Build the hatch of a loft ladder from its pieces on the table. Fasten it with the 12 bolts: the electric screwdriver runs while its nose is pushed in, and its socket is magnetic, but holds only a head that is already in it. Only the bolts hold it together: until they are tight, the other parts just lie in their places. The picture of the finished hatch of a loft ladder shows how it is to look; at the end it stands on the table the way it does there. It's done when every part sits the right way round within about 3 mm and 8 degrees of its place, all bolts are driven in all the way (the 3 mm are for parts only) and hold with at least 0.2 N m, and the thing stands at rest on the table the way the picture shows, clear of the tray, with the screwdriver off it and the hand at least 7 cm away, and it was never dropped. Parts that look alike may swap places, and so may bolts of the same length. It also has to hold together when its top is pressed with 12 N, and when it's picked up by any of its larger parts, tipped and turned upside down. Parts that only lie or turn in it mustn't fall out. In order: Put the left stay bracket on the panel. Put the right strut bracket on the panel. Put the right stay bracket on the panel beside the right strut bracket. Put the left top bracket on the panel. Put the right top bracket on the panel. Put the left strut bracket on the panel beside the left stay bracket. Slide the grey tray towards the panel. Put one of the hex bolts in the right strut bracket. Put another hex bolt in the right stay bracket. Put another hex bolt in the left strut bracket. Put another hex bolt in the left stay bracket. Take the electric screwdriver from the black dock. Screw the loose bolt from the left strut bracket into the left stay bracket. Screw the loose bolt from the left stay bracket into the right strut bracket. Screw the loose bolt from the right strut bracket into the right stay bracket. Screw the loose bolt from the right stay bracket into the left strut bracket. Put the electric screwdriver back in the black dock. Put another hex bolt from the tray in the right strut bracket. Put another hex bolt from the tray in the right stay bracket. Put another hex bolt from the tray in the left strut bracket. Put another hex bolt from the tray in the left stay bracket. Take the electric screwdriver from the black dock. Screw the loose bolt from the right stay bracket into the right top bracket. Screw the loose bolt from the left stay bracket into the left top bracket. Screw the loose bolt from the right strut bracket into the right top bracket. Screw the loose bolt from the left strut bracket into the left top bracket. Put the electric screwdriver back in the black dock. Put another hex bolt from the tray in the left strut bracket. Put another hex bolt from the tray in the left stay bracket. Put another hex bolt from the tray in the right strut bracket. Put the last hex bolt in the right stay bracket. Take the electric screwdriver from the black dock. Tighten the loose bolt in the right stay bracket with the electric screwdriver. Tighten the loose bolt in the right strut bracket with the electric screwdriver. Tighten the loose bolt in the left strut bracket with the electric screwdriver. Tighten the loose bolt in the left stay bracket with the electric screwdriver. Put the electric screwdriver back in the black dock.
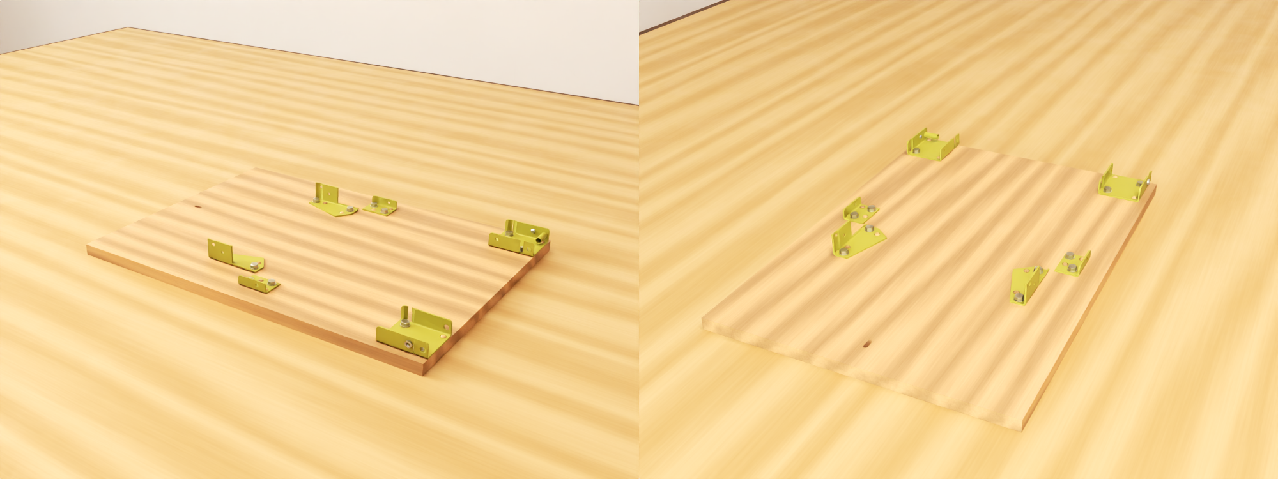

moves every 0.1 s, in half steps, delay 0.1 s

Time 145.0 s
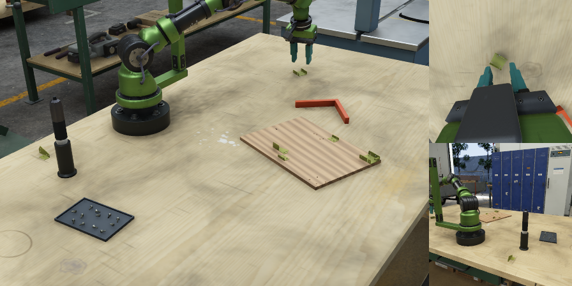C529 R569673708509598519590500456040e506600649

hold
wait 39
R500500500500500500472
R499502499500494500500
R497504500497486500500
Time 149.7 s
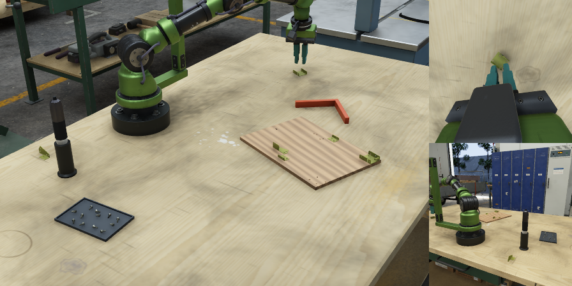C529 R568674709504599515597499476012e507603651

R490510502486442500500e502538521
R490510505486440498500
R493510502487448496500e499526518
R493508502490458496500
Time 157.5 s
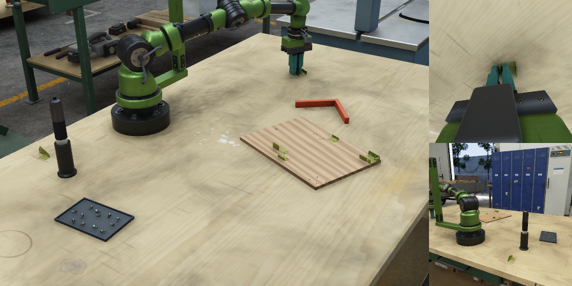C529 R565685710500600500591500541012e508617658

hold
R500500500500500500488
hold
hold
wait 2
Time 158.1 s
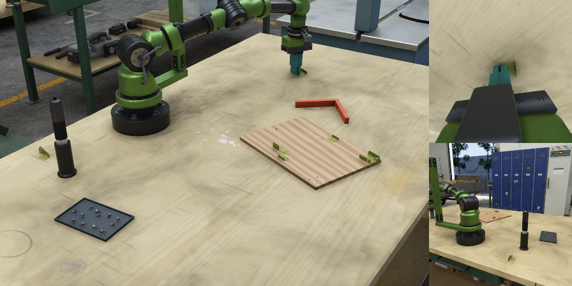C529 R565685710500600500591500541001e508616658

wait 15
R500498500
R500496500
R501486499
R501476496500502500500
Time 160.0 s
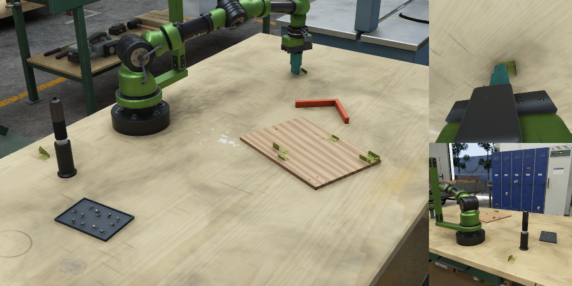C529 R565684710500600500591500541000e508616658

R506464481500508500500
R512456464500516500500
R515456443500528500500
R520460423500538500500
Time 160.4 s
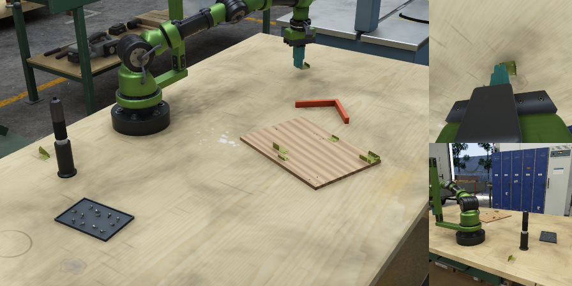C529 R567676704500600500594500533000e508611654

R523470409500546500500
R522482403500548500500e508464428
R522494400500548500500
R522498400500548500500
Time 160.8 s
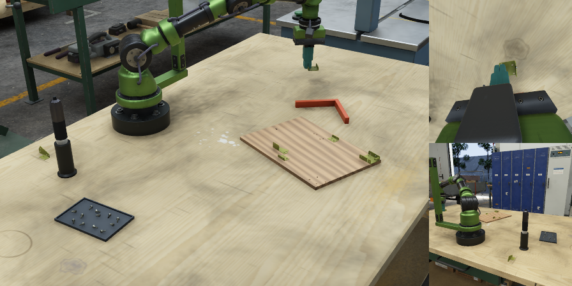C529 R572670684501600500600499499000e510600640

R521500402499550501500
R519500400499550501500
R515500396500548500500
R512498393500548500500
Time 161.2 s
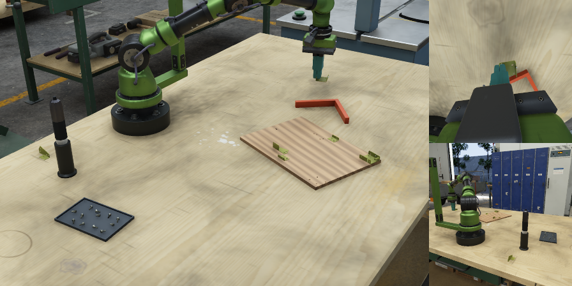C529 R576670662501600500592499462000e510596627

R511498395500548500500
R508502398500548500500
R505502398500548500500
R505500398499548501500
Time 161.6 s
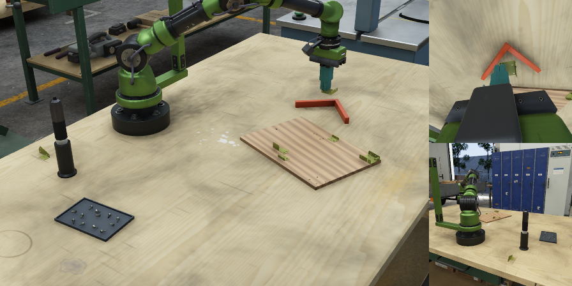C529 R578670639501600500572499431000e508592615

R502498395500548500500
R498496394500548500500e486494451
R495498397500548500500
R494500398500548500500
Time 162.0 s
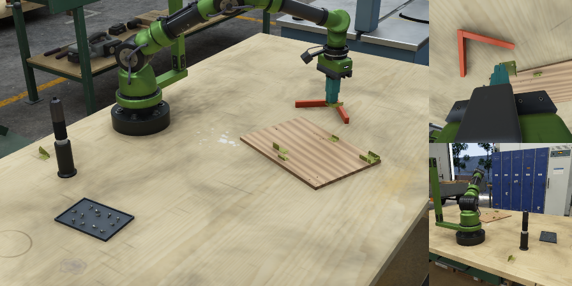C529 R578670616500600500542500409000e505590605

R495500397500548500500
R497500398500548500500
R493500400500548500500
R488500399500548500500
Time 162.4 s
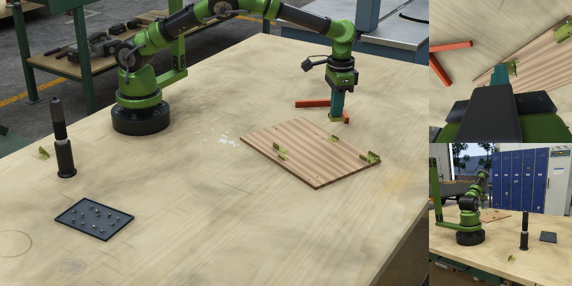C529 R577670593500600500507500400000e502591597

R485500393499548501500
R482500393499548501500
R480500396500548500500
R480500396499548499500
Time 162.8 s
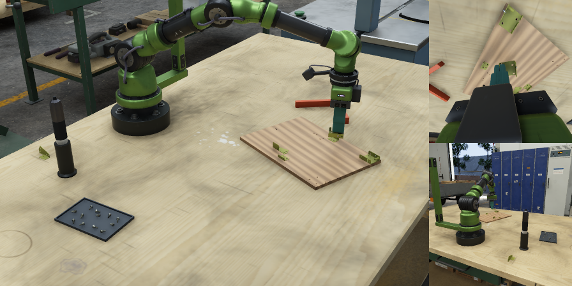C529 R573670570500600500470500405000e501593589

R478500397499550499500
R476504400500550500500
R473510403500548500500
R472518408500546500500
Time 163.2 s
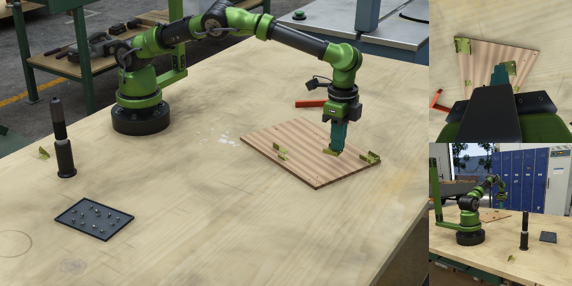C529 R568671548500600500437500423000e499598582

R475520419500542500500
R478520436499534499500
R486514459499520499500
R495508479500508500500
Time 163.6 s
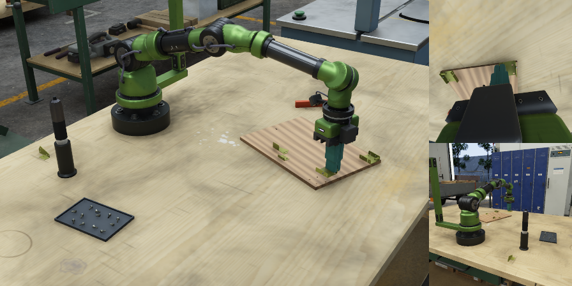C529 R563675532500600500417500444000e499607575

hold
R500500500499500501500
hold
hold
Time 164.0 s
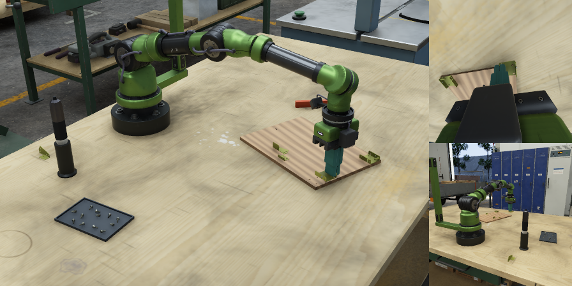C529 R563675530500600500416499445000e499609574

hold
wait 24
R499502501
R499504504
R495508509501502499500
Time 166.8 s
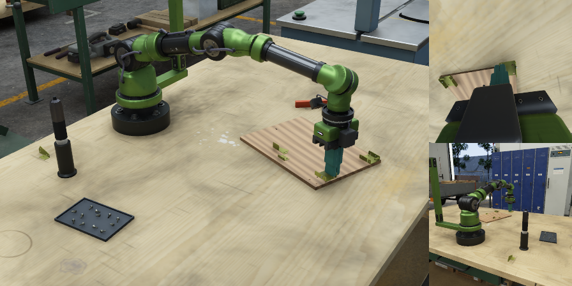C529 R562676531500600499416499445000e499609574

R489512517e483470495
R487514523
R488516522
R491516516
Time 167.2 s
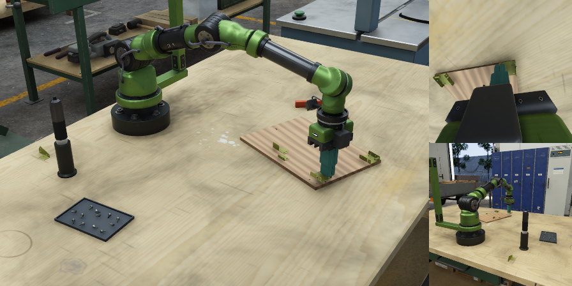C529 R560678534500600500416500446000e496603574

R495512511
R497510506
R499508501
R500508500
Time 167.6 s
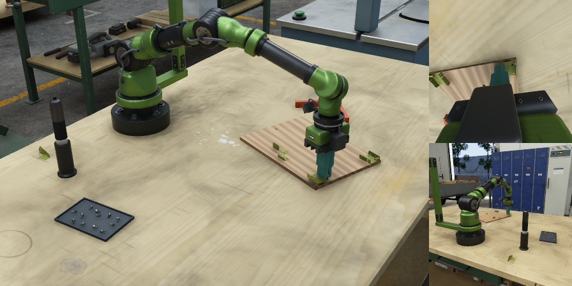C529 R559681536500600500416500446000e495601574

hold
hold
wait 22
R500502500
R500504500
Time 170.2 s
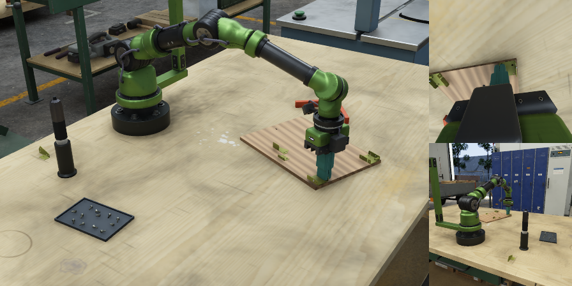C529 R559682536500600500416500446000e495601574

R500504500
R500506500
R501506499
hold
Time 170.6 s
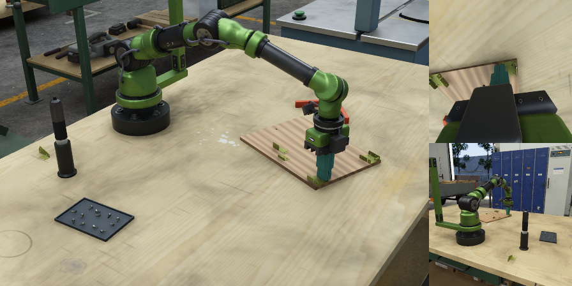C529 R559682537500600500416500446000e495602574

R501504499
R500504500
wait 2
R499504501
hold
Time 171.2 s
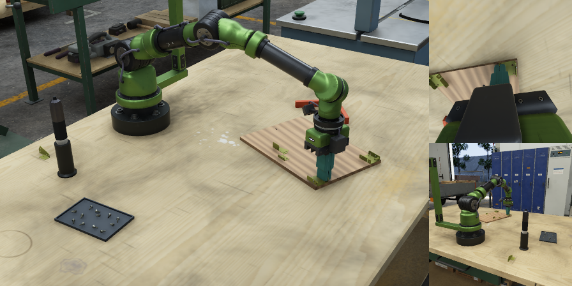C529 R559682537500600500416500446000e495602574

R499502499
hold
R501504499
hold
R501502499
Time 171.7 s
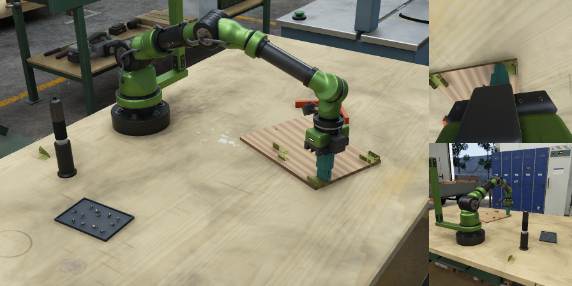C529 R559682537500600500416500446000e495602574

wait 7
R501502499500500500514
R501502499500500500511
hold
hold
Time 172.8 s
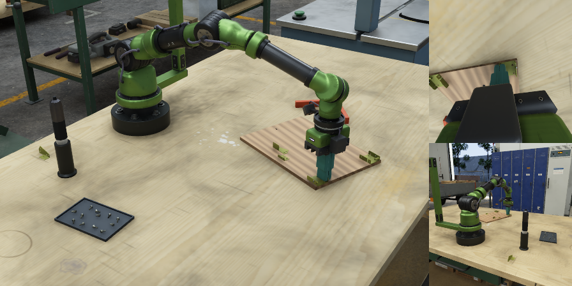C529 R559682536499600500416500446004e495602574

hold
R500498500
R500496500
R500490500
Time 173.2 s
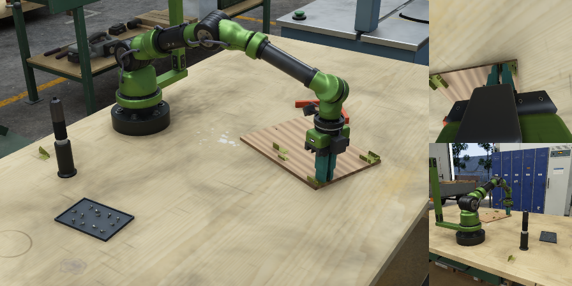C529 R559683536500600500416500446011e495602574

R500484500
R500478500
R499474501
R499478501
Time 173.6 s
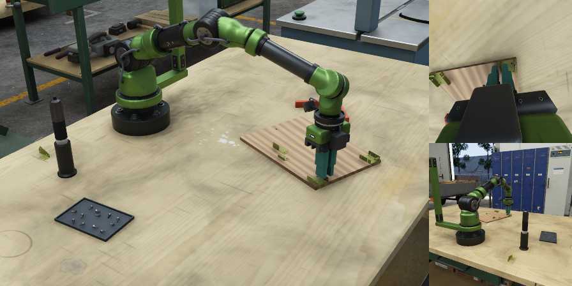C529 R559679536500600500416500446011e495601575

R500488500
R500496500
hold
hold
